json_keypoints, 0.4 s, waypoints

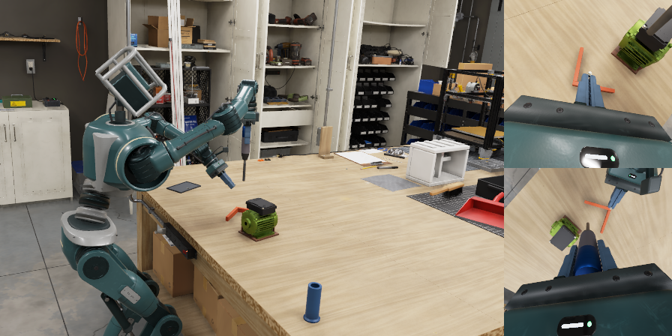R 520 -45 351, 0 0 -100, 34 94 0, 35. L 519 59 125, 50 -54 -68, -73 -68 0, 2. Base. Camera -415 -1738 795, 48 83 -28, 87 -48 6
{"right": {"points": [520.0, -44.8, 470.6, 510.9, -71.1, 350.7, 529.4, -19.3, 350.6]}, "left": {"points": [458.6, 123.2, 206.9, 510.7, 51.4, 125.4, 526.5, 66.1, 125.3]}, "base": [0.0, 0.0, 0.000]}

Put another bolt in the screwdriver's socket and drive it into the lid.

{"right": {"points": [519.9, -44.8, 471.7, 516.5, -54.7, 351.8, 523.3, -35.8, 351.7]}, "left": {"points": [481.3, 105.5, 204.9, 510.1, 11.8, 135.0, 528.5, 19.6, 135.0]}, "base": [0.0, -0.2, 0.000]}
